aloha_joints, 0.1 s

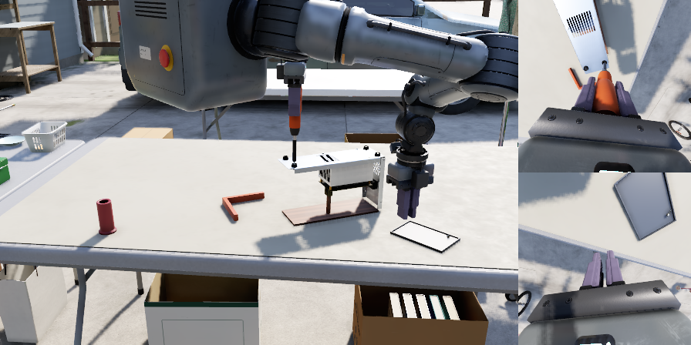R joints 75 50 -101 110 -71 -17 -106, 399 -250 121, 0 0 -100, 96 -28 0, 12. L joints 129 14 -119 132 -52 17 -21, 312 55 325, -1 0 -100, -70 -71 0, 35. Torso joints 486. Base. Camera -522 -924 642, 55 75 -36, 80 -60 -2
[2.243, 0.239, -2.069, 2.299, -0.909, 0.294, -0.358, 0.37, 1.307, 0.876, -1.766, 1.913, -1.246, -0.291, -1.853, 0.12, 0.486, 0.000, 0.000, 0.000]

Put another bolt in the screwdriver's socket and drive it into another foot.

[2.245, 0.241, -2.067, 2.300, -0.910, 0.296, -0.358, 0.26, 1.307, 0.876, -1.766, 1.913, -1.246, -0.290, -1.853, 0.12, 0.485, 0.000, 0.000, 0.000]
